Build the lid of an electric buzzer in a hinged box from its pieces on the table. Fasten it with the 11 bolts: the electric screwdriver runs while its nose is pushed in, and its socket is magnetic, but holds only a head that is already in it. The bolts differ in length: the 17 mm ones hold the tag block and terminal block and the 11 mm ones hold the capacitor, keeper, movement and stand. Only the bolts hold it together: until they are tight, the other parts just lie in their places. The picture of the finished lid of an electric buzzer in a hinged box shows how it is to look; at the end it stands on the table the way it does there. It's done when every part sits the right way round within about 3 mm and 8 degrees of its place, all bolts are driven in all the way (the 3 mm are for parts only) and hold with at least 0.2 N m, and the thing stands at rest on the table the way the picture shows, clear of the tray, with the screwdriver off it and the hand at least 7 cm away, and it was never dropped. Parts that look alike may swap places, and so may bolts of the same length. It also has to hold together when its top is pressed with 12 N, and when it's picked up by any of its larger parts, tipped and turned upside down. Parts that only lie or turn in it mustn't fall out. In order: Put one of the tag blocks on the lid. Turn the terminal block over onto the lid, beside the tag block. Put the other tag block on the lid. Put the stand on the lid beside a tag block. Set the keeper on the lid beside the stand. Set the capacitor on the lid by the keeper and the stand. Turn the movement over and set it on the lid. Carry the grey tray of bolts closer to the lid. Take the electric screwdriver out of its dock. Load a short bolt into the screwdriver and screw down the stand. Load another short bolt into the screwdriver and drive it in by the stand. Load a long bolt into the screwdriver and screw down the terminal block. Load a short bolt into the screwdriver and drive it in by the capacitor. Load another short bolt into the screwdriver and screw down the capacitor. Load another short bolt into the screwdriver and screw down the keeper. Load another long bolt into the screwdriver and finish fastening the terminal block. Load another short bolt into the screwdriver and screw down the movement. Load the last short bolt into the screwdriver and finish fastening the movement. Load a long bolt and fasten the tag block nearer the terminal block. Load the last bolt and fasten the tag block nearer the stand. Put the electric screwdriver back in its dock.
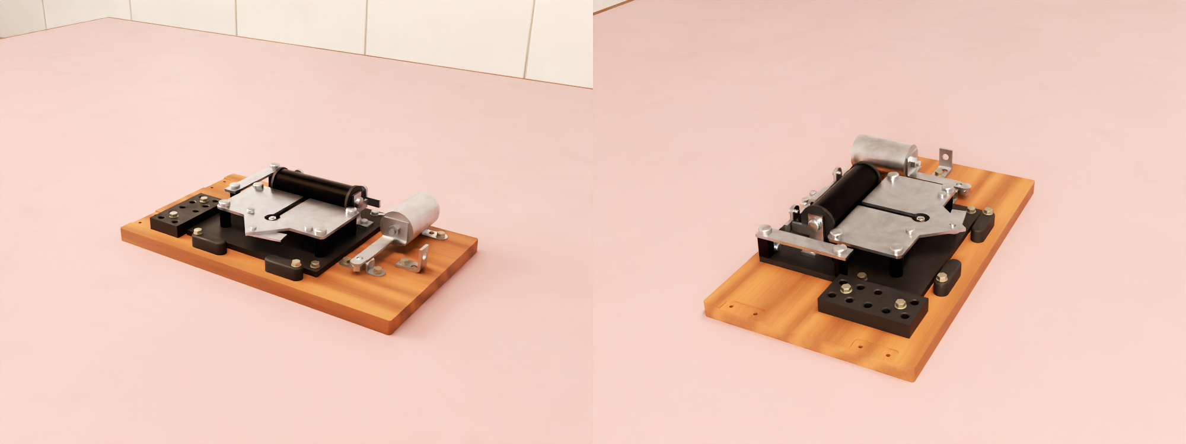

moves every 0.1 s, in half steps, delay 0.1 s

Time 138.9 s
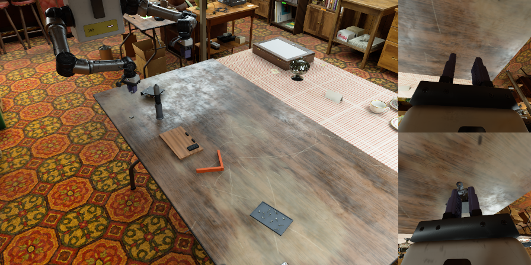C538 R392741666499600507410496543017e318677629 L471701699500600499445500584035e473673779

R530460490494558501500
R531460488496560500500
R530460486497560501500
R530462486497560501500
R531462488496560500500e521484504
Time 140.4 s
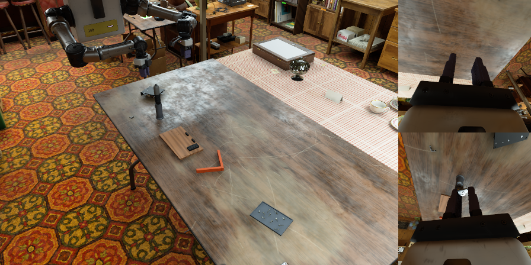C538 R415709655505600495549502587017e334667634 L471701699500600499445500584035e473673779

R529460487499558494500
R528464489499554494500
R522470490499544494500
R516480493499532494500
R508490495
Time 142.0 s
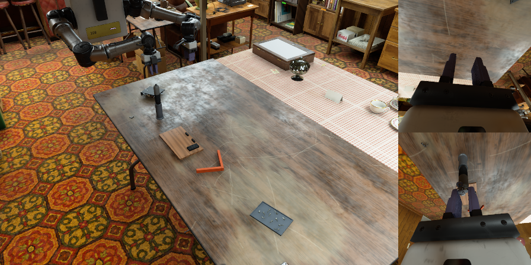C538 R430700640507599491585499552017e347663627 L479701686500600499445500584035e480673769

B565500501
B567501501
B567501500
B565500500
B561500500
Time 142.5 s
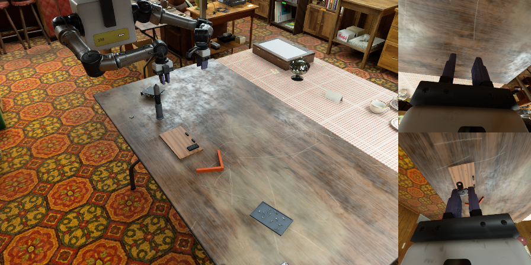C538 R449700611507599491585499552017e366663599 L498701658500600499445500584035e498673741

B555500500
B546500500
B535500500
B524500501
B512500501
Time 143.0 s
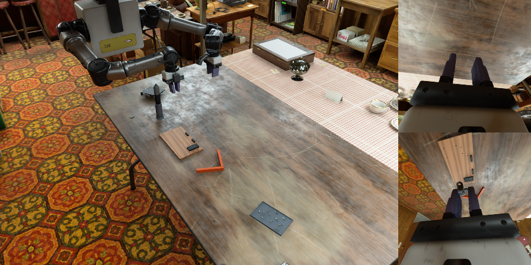C538 R463699590507599491585499552017e380663577 L512701637500600499445500584035e512673718

R499500502
hold
hold
hold
hold
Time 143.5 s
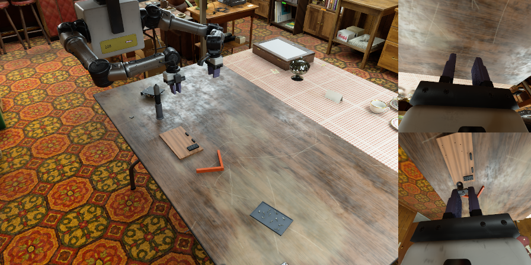C538 R463699589507599491585499552017e382663574 L512701636500600499445500583035e514673716

hold
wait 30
R500506500
R500526500
R500552500
R500576500
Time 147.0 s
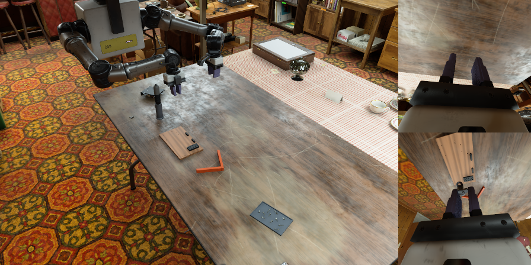C538 R463703589507599491585499552017e382664574 L513701636500600499445500583035e514673716

R500590500
R500596500
R500600500500500500500
R499600502e498542518
R499598502
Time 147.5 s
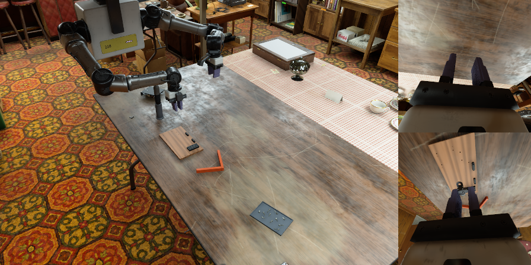C538 R464727589506599491585499552017e381676578 L513701636500600499445500583035e514673716

R500596500500500500500
R500596500
R498592499
R498584499
R498568499
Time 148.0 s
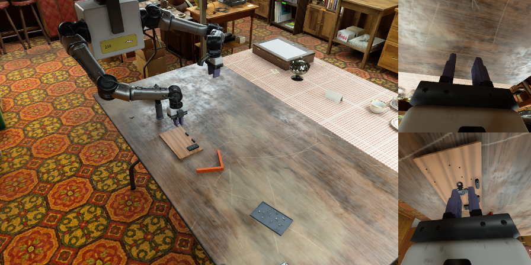C538 R463752589506599492585500552017e382687585 L513701636500600499445500583035e514673716

R500548500
R500532500
R500520500e506502506
R500510500
hold
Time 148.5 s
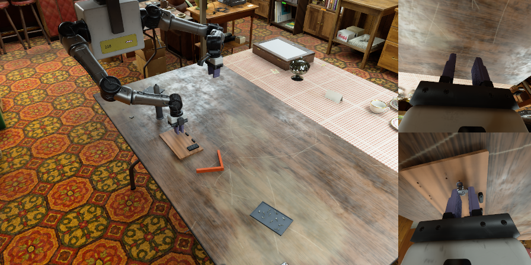C538 R463763589506599491585499552017e383692590 L513701636500600499445500583035e514673716

hold
hold
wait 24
R500504500
R500510500
R500514500
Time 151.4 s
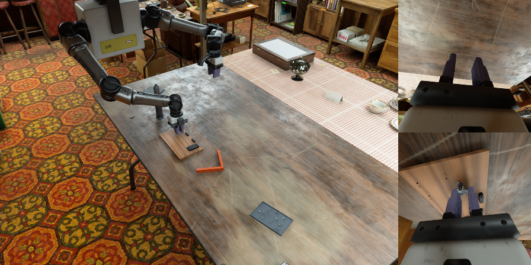C538 R463763589506599492585499552017e383692590 L513701636500600499445500583035e514673716

R500512500
hold
hold
R498500499
hold
hold
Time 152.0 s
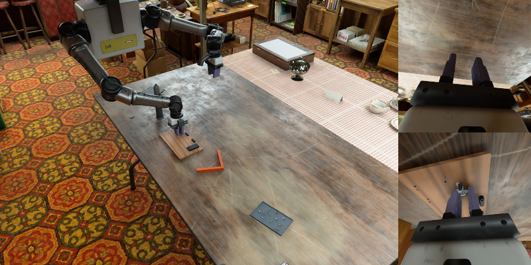C538 R463765589506599491585499552017e383693591 L513701636500600499445500583035e514673716

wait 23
R500500500500500500514
R500500500500500500507
hold
hold
hold
hold
hold
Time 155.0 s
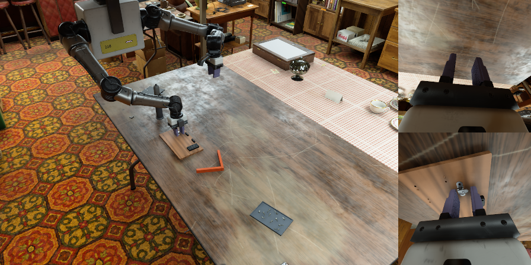C538 R463765589506599491585499552024e383693591 L513701636500600499445500583035e514673716

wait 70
R500488500
R499472502
R500454500
R502442501
R502444501
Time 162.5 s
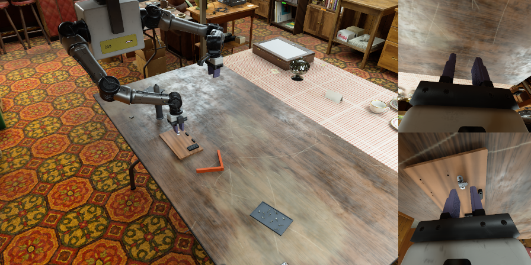C538 R463758589506599491585499552024e382691588 L513701636500600499445500583035e514673716

R500456500502500501487
R498474499501490503500
R500490500499476502500
R499498502498460503500e503486492
R500500500497444505500
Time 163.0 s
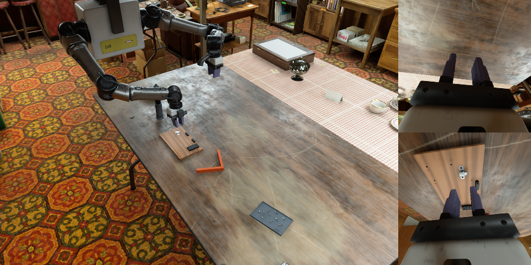C538 R463750589506599492579500562020e381688584 L513701636500600499445500583035e514673716

R499498497497436505500
R500500500497434505500
R500500500497444505500
R500500500498456503500
R486490510499474502500
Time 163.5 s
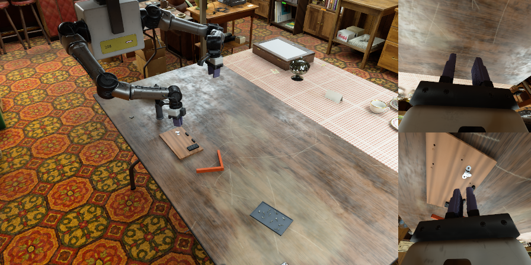C538 R463750589506600492536506593011e382684583 L513701636500600499445500583035e514673716

R467474522e475486473
R449458537501498503500
R433446548502500504500
R426440555505500503500
R423438556
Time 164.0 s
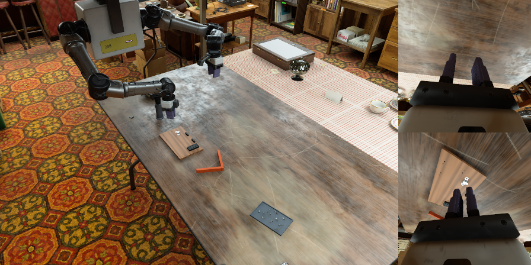C538 R452741597505600493528506596011e375681576 L513701636500600499445500583035e514672716

R426436555505502503500e462480467
R425436557
R424436554504500505500
R423436556504500505500
R424436554
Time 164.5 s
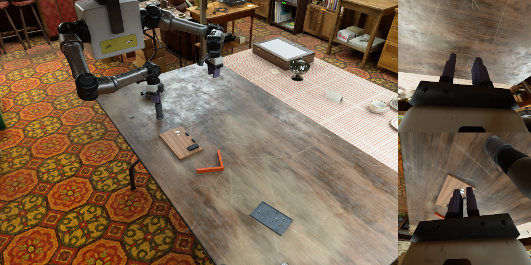C538 R432724612503600496528503596011e364677568 L513701636500600499445500583035e514673716

R426436555503502502500
R426436555505502503500e490480489
R428436554505500503500e500468488
R438446546502500504500e507450488
R451460538502500504500
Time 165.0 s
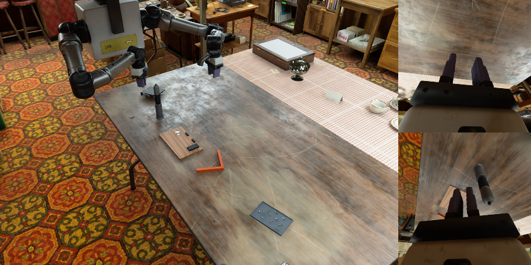C538 R413708625502600499528501596011e361672564 L513701636500600499445500583035e514673716

R472474523e507474497
R488490511
hold
hold
hold
B500500499
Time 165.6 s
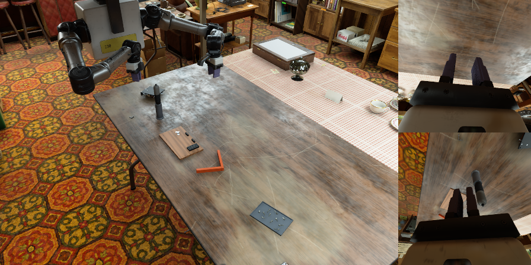C538 R408703629500600500528500596011e362666563 L513701636500600499445500583035e514672716

B496500491
B489500475
B482500457
B477499443
B474498437
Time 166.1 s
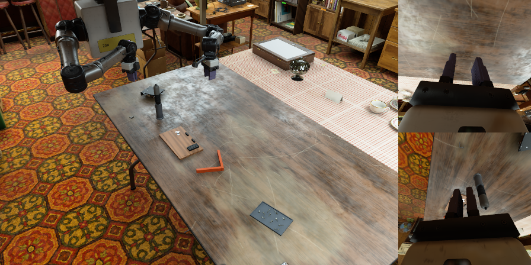C538 R400703631500600500536500593011e352666567 L505701628500600499452500588035e513672710

B475498440
B480497451
B487497468
B495499486
hold
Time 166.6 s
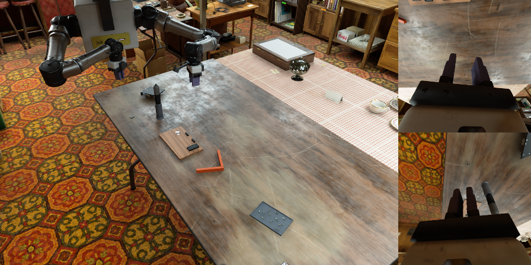C538 R383703635500600499552500585011e323666582 L486701614500600500468500595035e508672691

hold
hold
hold
hold
hold
hold
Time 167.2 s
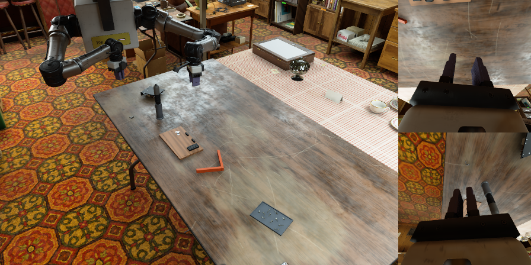C538 R384703635500600500552500586011e322666582 L487701614500600499468500595035e508672691

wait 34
R500512500
R500536500
R502566501
R502592501
R502606501
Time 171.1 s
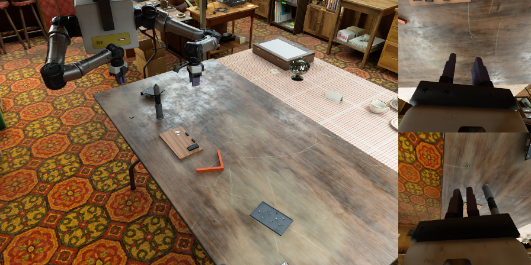C538 R384713635500600500552500585011e321670583 L487701614500600499468500595035e508672691

R499610502
R499610502
R498610499
R498608499e489548524
R498600501
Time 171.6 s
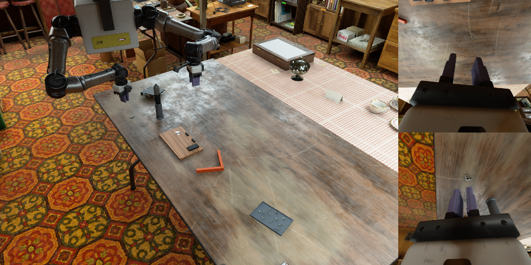C538 R384742635500600500552500585011e317686589 L487701614500600499468500595035e508672691

R499588502
R499574502
R500556500
R501536498
R501520498
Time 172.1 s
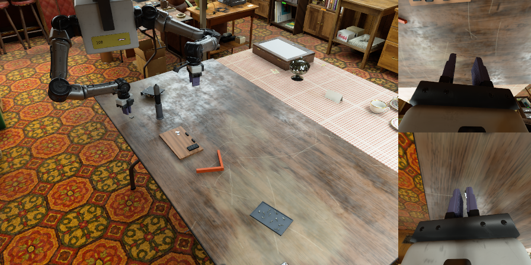C538 R384762635500600500552500586011e316696595 L487701614500600499468500595035e508672691

R500508500
hold
R500500500
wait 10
R500504500
R500512500
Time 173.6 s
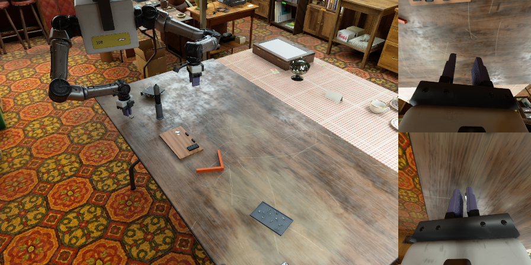C538 R384764635500600500552500586011e316697595 L487701614500600499468500595035e508672691

R499520502
R499520502e503504503
R500516500
R501508498
R500504500
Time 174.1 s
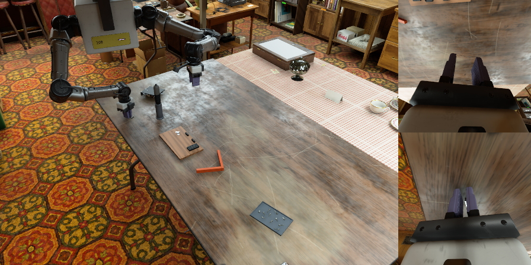C538 R384768635500600500552500585011e316698596 L487701614500600499468500595035e508672691

R500500500502500501489
hold
hold
hold
hold
hold
